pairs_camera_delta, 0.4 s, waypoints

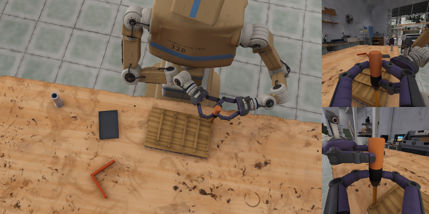R 258 36 1712, 66 72 -20, -75 62 -25, 23, tips 0 -20 130, 0 20 130. L 259 17 1673, -98 18 -10, -20 -91 35, 23, tips 0 21 145, 0 -19 144. Base. Camera 1742, 2 -37 -93

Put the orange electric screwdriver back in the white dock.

R: position x=+0 y=+0 z=-1 rotation rx=+0.1 ry=+0.0 rz=+0.0 grip=-15 thumb thumb_x=+0 thumb_y=+18 thumb_z=-10 index index_x=+0 index_y=-27 index_z=-17 | L: position x=-1 y=+0 z=+0 rotation rx=+0.1 ry=+0.2 rz=-0.1 grip=-15 thumb thumb_x=+0 thumb_y=-24 thumb_z=-11 index index_x=+0 index_y=+35 index_z=-18 | base forward=+0 left=+0 turn_left=+0.0
